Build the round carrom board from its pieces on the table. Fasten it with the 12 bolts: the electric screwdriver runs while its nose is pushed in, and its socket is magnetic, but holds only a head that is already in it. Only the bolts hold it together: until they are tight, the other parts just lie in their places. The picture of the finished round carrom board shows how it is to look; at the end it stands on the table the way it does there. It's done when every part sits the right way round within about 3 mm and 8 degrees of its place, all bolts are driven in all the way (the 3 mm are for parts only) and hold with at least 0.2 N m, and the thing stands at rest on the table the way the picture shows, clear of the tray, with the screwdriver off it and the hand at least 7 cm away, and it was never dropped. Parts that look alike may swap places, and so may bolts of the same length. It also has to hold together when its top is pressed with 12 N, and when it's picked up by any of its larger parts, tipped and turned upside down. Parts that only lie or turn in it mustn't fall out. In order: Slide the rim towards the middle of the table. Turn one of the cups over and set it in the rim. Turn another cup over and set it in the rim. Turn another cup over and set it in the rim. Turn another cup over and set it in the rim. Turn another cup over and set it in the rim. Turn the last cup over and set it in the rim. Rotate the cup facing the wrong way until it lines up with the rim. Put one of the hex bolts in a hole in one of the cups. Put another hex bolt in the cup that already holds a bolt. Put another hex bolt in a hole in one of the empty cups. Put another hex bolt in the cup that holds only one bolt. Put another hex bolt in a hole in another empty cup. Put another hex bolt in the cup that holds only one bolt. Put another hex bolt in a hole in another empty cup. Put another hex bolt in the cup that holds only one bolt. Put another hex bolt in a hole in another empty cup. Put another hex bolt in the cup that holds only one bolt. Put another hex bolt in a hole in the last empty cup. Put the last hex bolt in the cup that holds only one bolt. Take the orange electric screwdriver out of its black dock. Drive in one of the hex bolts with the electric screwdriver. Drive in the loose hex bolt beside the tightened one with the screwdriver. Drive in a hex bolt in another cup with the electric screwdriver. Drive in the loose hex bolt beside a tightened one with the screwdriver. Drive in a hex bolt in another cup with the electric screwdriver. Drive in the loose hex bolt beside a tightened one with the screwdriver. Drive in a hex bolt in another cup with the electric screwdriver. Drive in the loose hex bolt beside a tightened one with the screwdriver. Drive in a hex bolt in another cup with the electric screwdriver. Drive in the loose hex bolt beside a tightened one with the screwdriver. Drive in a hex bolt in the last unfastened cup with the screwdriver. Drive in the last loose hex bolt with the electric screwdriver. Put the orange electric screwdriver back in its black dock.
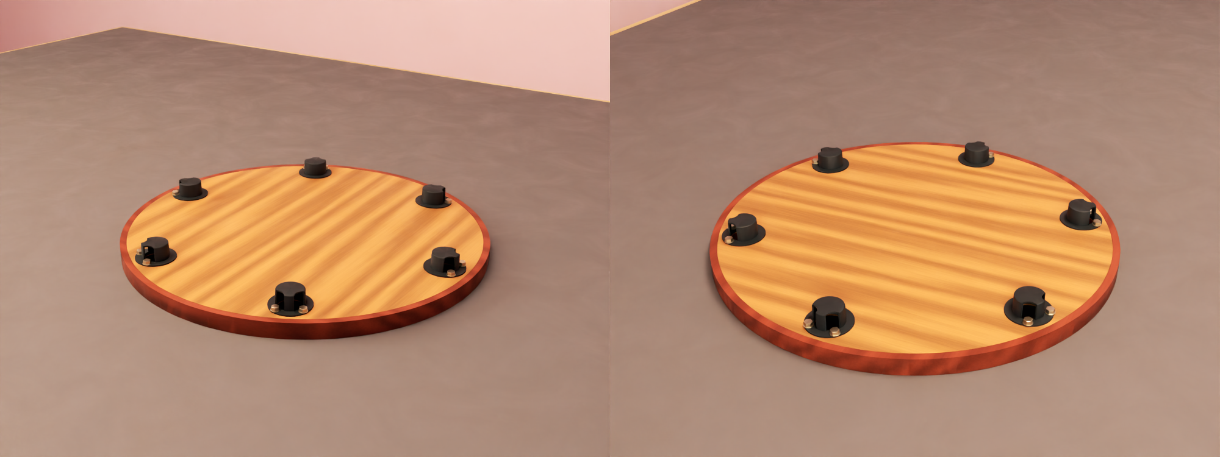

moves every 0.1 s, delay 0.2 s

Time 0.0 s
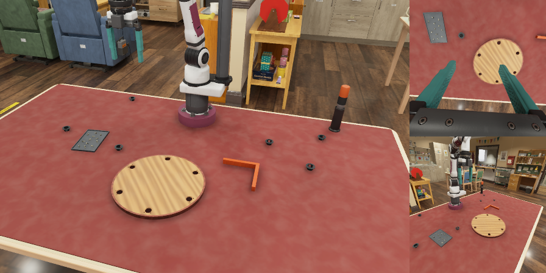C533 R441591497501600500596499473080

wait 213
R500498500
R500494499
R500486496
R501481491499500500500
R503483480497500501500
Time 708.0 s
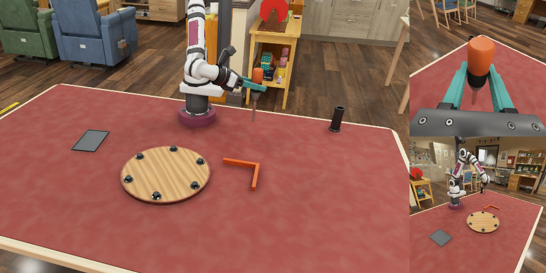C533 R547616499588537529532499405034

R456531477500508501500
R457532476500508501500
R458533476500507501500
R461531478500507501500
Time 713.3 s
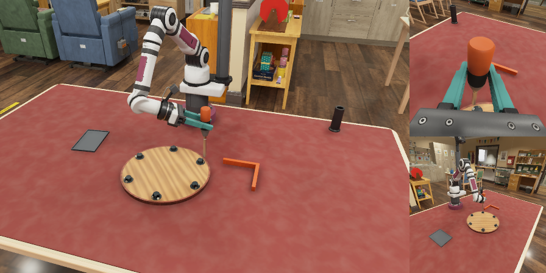C533 R509644486592538510510500401034

R500500500
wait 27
R497499500
R495500500
R494500500
R495501500
R497502500
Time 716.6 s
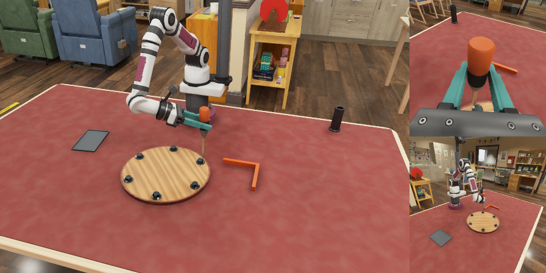C533 R507644486592537510510500401034

R499502500
R500502499
R500502499
R500502500
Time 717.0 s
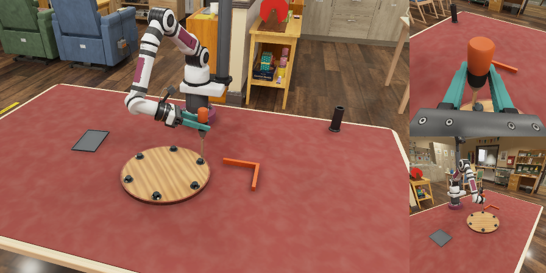C533 R506645486592537510510500401034

R499501500
R499501499
R499501499
hold
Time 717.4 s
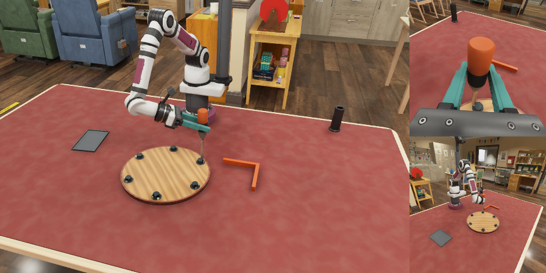C533 R506645485592538510510500401034

R500501500
R500502500
R500502500
R500503500
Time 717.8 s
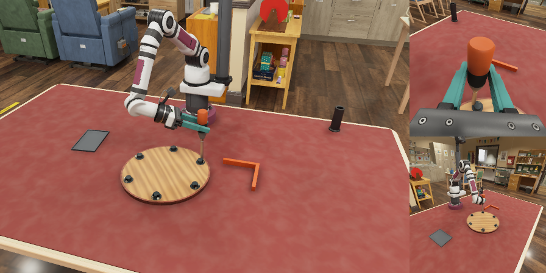C533 R506646485592537509510500401034

hold
R500503500
R501503500
R500503500
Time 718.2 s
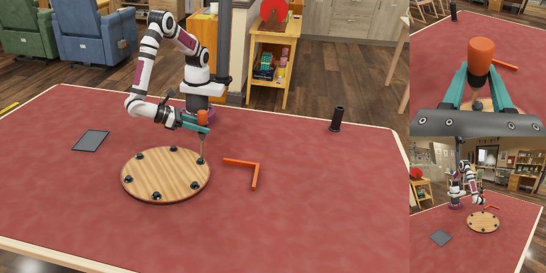C533 R506647485592537510510500401034

hold
R500503500
R500503500
hold
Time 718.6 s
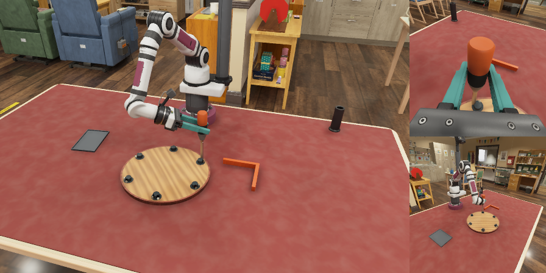C533 R506647485592537510510500401034

hold
hold
R500503501
hold
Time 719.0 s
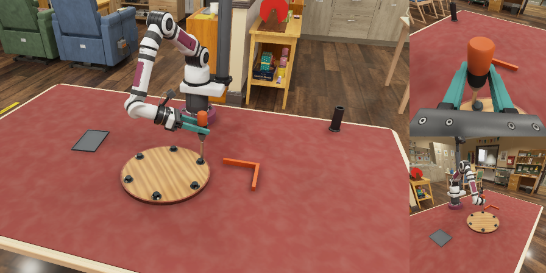C533 R506647485592537510510500401034

R500503500
hold
hold
hold
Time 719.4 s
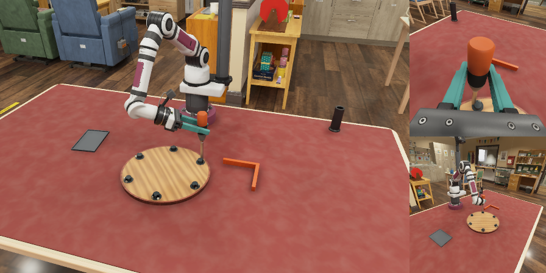C533 R506648485592537510510500401034

R500503500
hold
hold
hold
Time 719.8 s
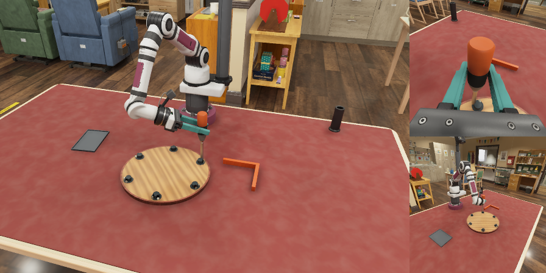C533 R506648485592537510510500401034

hold
hold
hold
hold
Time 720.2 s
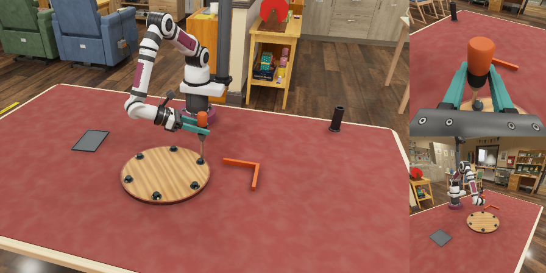C533 R506648485592537510510500401034

hold
R500503501
hold
hold
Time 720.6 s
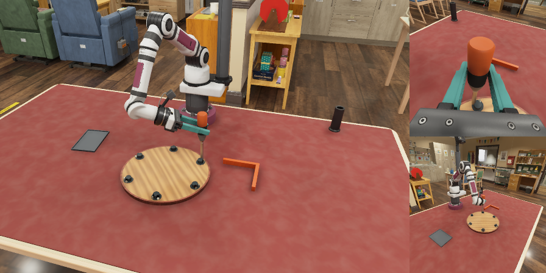C533 R506648485592537510510500401034

hold
hold
hold
hold
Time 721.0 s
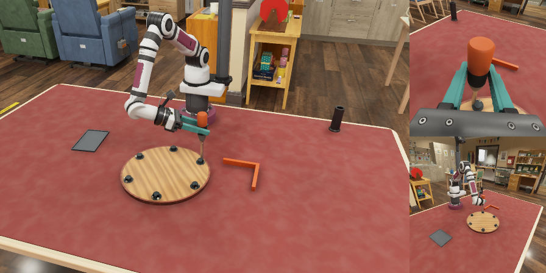C533 R506648485592537510510500401034

R501503499
hold
hold
R500502500
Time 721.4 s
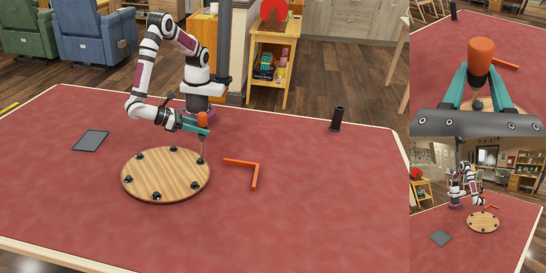C533 R506648485592537510510500401034

hold
hold
hold
hold
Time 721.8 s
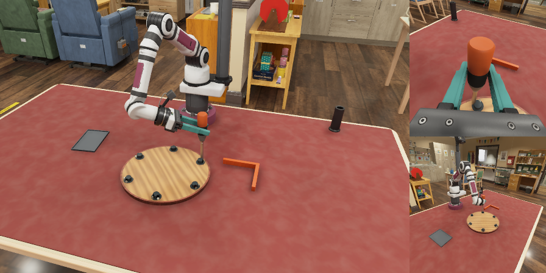C533 R506648485592537510510500401034

hold
hold
hold
hold
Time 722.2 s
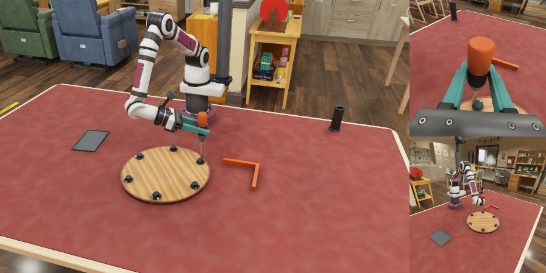C533 R506648485592537510510500401034

hold
hold
hold
hold
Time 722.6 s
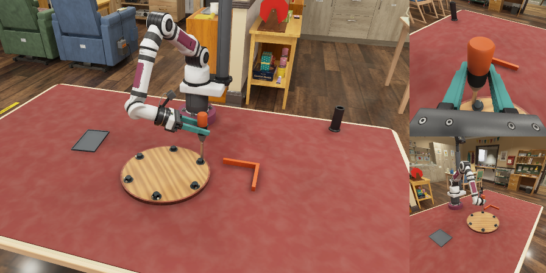C533 R506648485592537510510500401034

hold
hold
hold
hold
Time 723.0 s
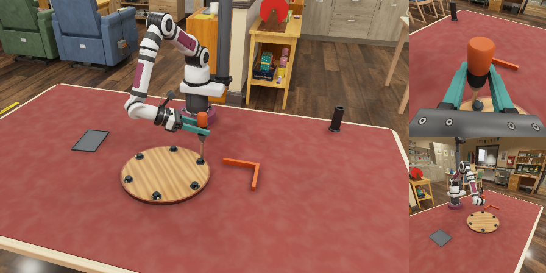C533 R506648485592537510510500401034

hold
hold
hold
hold
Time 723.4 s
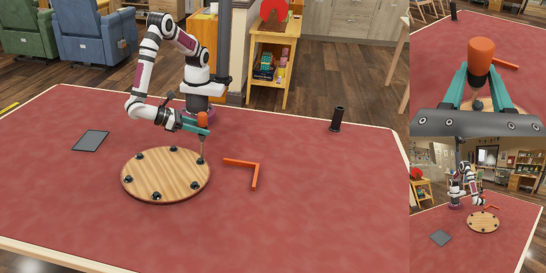C533 R506648485592537510510500401034

hold
hold
hold
hold
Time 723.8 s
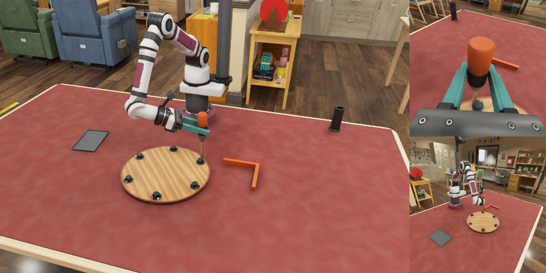C533 R506648485592537510510500401034

hold
hold
hold
hold
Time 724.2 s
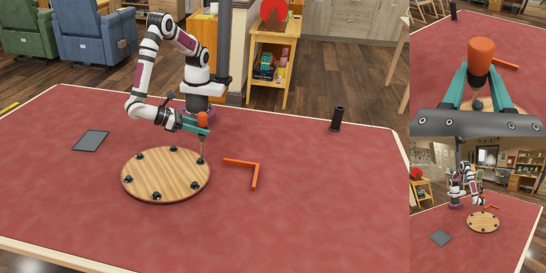C533 R506648485592537510510500401034

hold
hold
hold
hold
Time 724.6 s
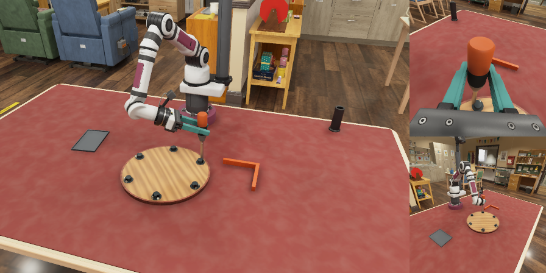C533 R506648485592537510510500401034

hold
hold
hold
hold
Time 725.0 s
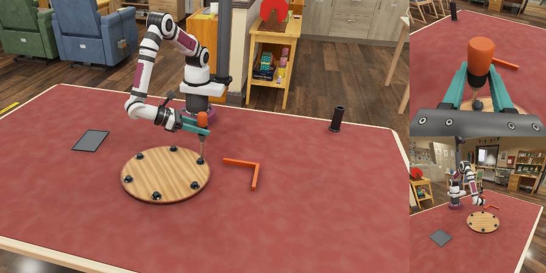C533 R506648485592537510510500401034

hold
hold
hold
hold
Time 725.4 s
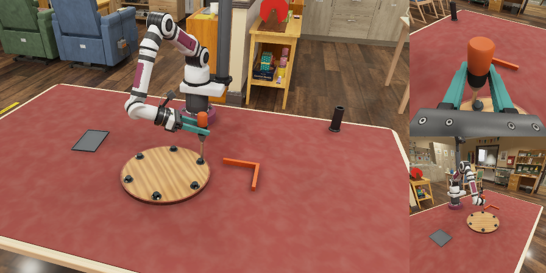C533 R506648485592537510510500401034

R501500501499500500500
R501499502498500500500
R501499503498500500500
R501500504497500500500
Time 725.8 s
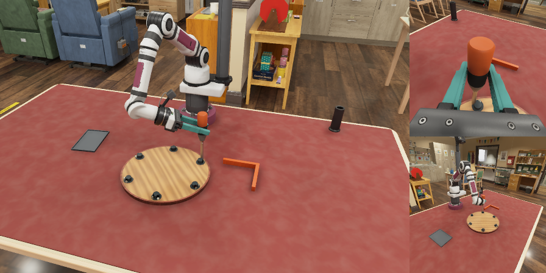C533 R506648485592538509510499401034

R501501506496500500500
R501502508494500501500
R501503510492500501500
R501502512491500501500
